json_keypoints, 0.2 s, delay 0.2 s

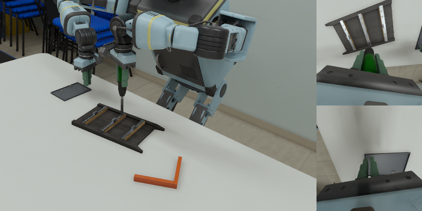R 394 -238 802, 0 -1 -100, 98 18 -1, 8. L 454 30 925, 0 1 -100, -33 -94 0, 31. Base. Camera 1242 784 1461, -70 -51 -50, -63 77 8
{"right": {"points": [394.3, -237.7, 922.4, 380.2, -240.9, 802.5, 407.3, -235.8, 802.3]}, "left": {"points": [454.5, 29.1, 1045.4, 445.8, 5.7, 925.3, 462.8, 53.7, 925.5]}, "base": [0.0, 0.0, 0.000]}

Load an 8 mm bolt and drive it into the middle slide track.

{"right": {"points": [394.4, -237.7, 922.3, 379.7, -241.1, 802.4, 408.0, -235.8, 802.3]}, "left": {"points": [454.6, 29.3, 1044.4, 451.0, 20.2, 924.4, 457.7, 39.1, 924.5]}, "base": [0.0, 0.1, 0.000]}
